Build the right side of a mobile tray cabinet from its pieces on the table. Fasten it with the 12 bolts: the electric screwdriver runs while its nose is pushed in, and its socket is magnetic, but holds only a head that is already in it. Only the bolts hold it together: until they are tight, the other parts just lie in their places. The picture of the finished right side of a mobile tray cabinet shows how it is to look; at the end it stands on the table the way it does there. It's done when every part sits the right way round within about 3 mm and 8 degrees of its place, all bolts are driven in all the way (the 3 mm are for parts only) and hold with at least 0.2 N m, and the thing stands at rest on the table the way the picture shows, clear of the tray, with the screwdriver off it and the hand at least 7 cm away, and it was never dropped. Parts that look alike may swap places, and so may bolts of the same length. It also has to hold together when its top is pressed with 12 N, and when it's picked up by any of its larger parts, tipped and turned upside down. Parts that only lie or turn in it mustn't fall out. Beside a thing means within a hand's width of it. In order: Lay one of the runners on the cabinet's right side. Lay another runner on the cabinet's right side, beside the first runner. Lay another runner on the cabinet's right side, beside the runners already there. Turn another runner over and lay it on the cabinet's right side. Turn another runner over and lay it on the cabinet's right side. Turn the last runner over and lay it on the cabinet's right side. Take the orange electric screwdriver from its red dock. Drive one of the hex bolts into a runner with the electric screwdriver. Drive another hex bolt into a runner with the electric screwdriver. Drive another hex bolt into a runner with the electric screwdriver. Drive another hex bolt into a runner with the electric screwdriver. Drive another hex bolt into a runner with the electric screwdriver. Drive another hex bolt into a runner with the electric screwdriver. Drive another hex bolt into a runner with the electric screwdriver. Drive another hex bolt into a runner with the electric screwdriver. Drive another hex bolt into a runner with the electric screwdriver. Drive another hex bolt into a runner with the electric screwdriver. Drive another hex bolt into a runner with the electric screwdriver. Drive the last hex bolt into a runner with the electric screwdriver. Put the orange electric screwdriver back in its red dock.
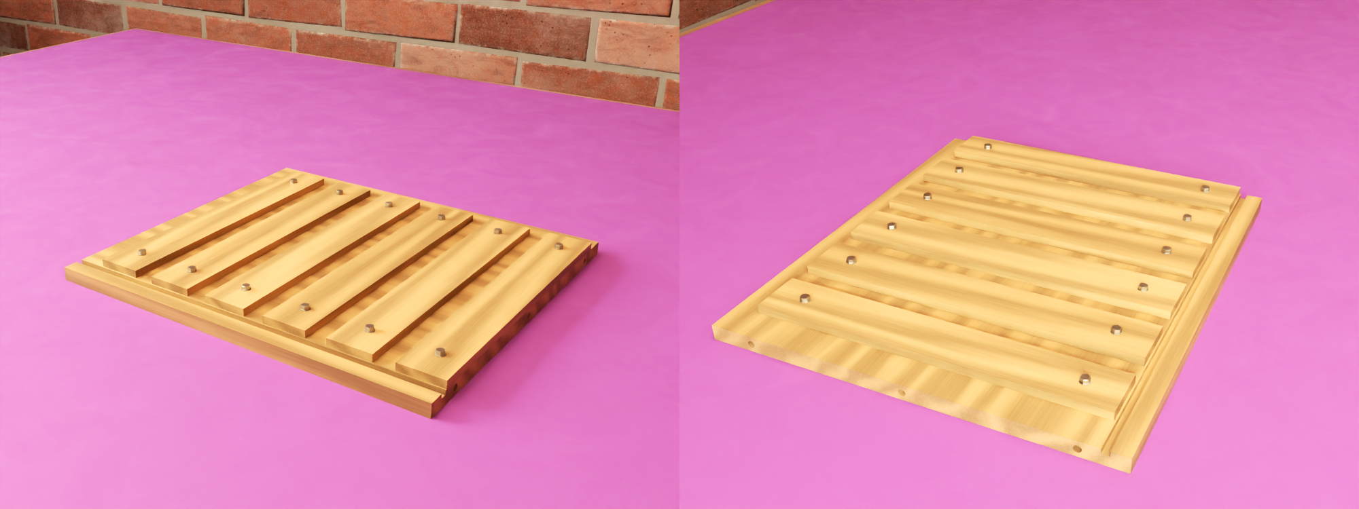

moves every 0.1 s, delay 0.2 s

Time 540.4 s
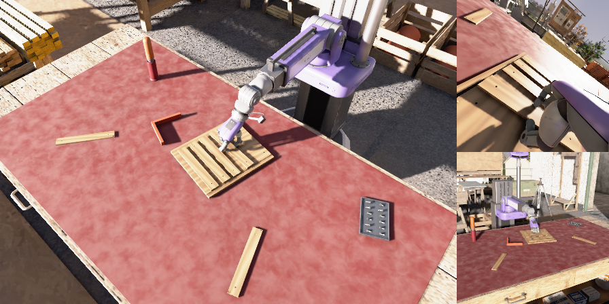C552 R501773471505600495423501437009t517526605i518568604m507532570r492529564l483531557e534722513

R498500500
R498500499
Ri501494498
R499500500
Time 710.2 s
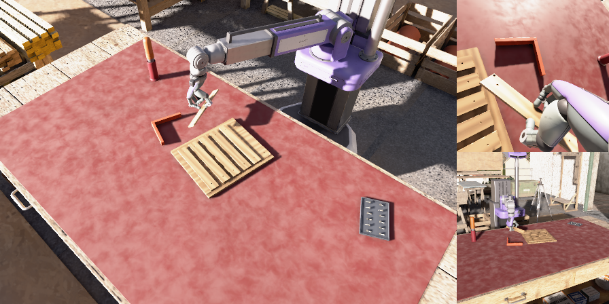C552 R474758513551581471426559533008t517527605i518568605m507533578r492530570l483531563e491704536

R520504494505519501500
R520506494504519502500
R519507495504518502500
R517508495503515502500
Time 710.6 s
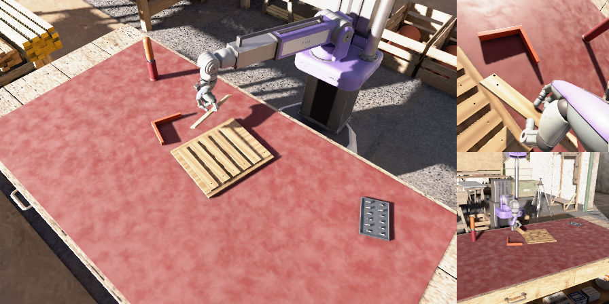C552 R482760510541584464436555555008t517527605i518568605m507533578r492530570l483531563e501705531

R513509495503512502500
R508509496502508501500
R504507498
R502503500500501500500
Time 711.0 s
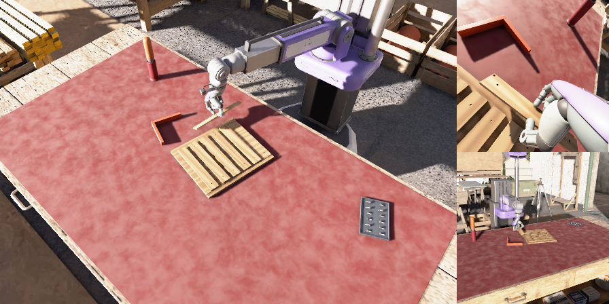C552 R488765508530587460448550569008t517527605i518568605m507533578r492530570l483531563e510709526

hold
hold
R500499501500500500500
hold
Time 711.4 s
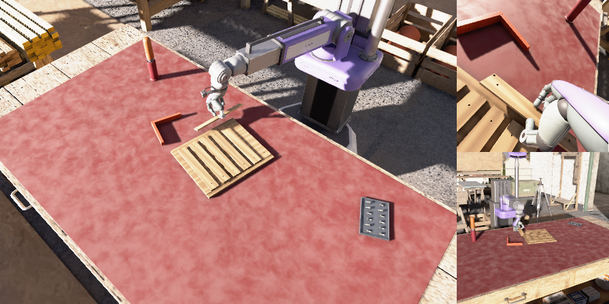C552 R488766507529587460448550570008t517527605i518568605m507533578r492530570l483531563e511710526

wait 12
R501500500499500500500
R501503498497499498500
R501506497495499497500
R501510497496499497500
R501512498497500498500
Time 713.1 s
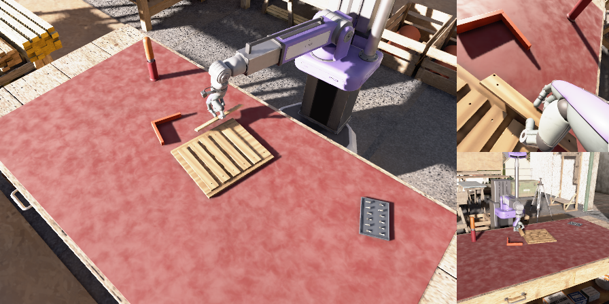C552 R488767507532585457449553568008t517527605i518568605m507533578r492530570l483531563e510711527

R501512498
R500509499
R500506499
R501503499t500502499i500498499r500500499l500500501
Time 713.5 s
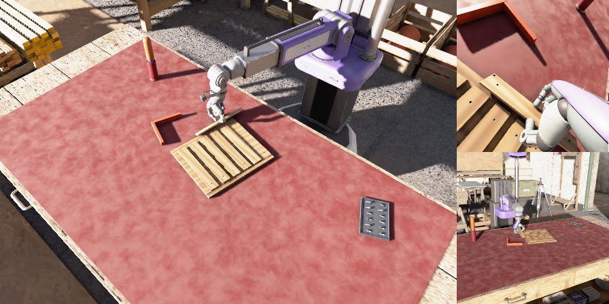C552 R489771506533583455450556566008t517527605i518568605m507533578r492530570l483531563e509714527

R502500498t500501500i500499500r500500499l500500501
R503498497t500499500i500501500r499500500l501500500
R504498497r499500500l501500500
R504499497t500498500i500502500r501500500
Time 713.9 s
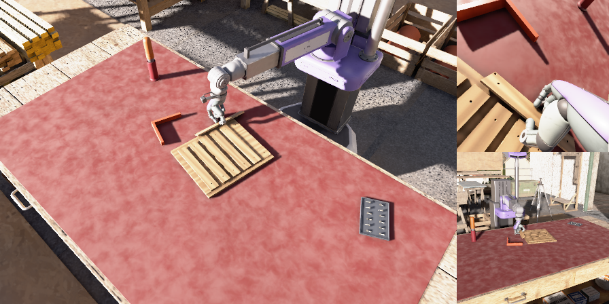C552 R489772504533583455450556566009t517527605i518568605m507533578r492530570l483531563e510716526

R505500496t500498500r501500500
R504500495t499496500i499504500
R503500496i499504500
R502500498t500502499i500499500m499503509r499501507l499501508
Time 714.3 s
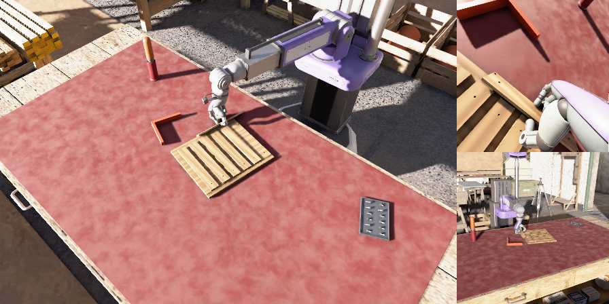C552 R491772503533583455450556566012t517525605i517571605m507533578r492530571l483531562e511716525

R501500499501500501500t501506499i501494499m499503507r499501505l499501507
R500500500503500502500t501507498i501493498m500501502r499500501l500501503
R500502501504500503500i501494498m500500498r500499497l501500499
R500502502506500505500r500499496l501500498
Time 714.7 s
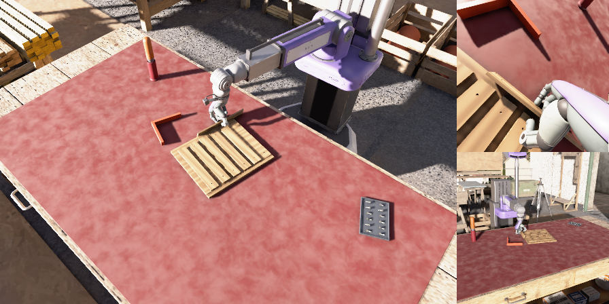C552 R491773502532584457449554567010t517528603i517571605m506535583r491531576l482532568e512716524

R499501503510500507500m500499499l501500498
R498499503513500509500i500498500m500499499r500499497
R498497504514500511500t500496502i500502502m500501503r500501503l500501502
R499497505514500511500t500499502i500500502m500502506r500501505l500501506
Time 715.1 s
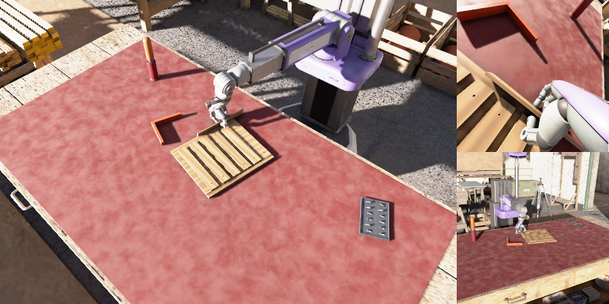C552 R490773504524591467445541573005t518530602i518567604m506534581r492530573l483531565e515717519

R499497505514500510500t500502501i500499501
R499498503512500508500t500504499i500496499m500501502r500500501l500500502
R499498502508500506500t501510496i502490495m500499497r500499496l501500497
Rt501515493i503485491m500498496l501499496
